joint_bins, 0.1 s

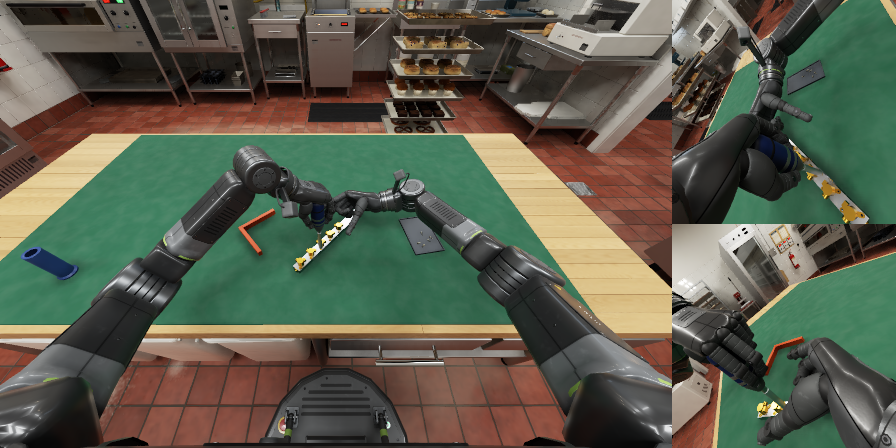R joints 60 22 -60 55 133 -64 -12, 526 3 119, -61 72 -31, 76 65 0, 72, tips 15 -12 123, 15 106 124, 7 44 74, -10 40 66, -22 40 59. L joints 55 25 -44 102 60 -81 -7, 496 48 144, 3 0 -100, -50 87 -1, 24, tips 18 -26 124, 24 -66 125, 6 -64 125, -10 -43 56, -22 -42 50. Torso joints 262. Base. Head 0 46. Camera 107 0 588, 65 0 -76, 0 -100 0

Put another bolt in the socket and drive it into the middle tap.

128 128 128 128 128 128 128 182 128 131 129 128 125 129 128 128 128 128 128 128 128 128 128 128 128 128 128 128 128 128 26 128 128 128 128 128 128 128 128 128 128 128 128 128 128 128 128 128 128 128 128 128
